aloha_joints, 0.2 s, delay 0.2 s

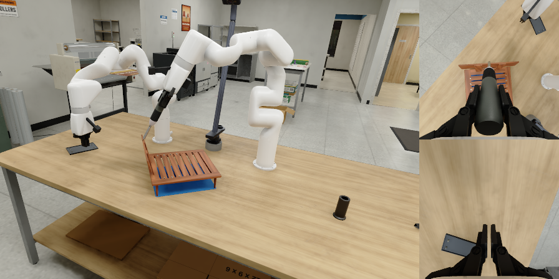R joints 92 -35 -101 121 -41 59 -76, 518 -461 128, 0 1 -100, 100 -1 0, 5. L joints -26 -8 57 103 25 60 -26, 483 -26 394, 19 -42 -88, -78 -62 13, 31. Camera 1315 540 646, -85 -37 -38, -42 91 5
[-0.460, -0.137, 1.002, 1.798, 0.437, 1.040, -0.457, 0.35, 1.608, -0.610, -1.764, 2.118, -0.712, 1.022, -1.333, 0.06]

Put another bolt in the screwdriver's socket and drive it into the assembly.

[-0.489, -0.289, 0.865, 1.834, 0.418, 1.258, -0.436, 0.00, 1.604, -0.545, -1.930, 2.138, -0.876, 0.971, -1.195, 0.09]
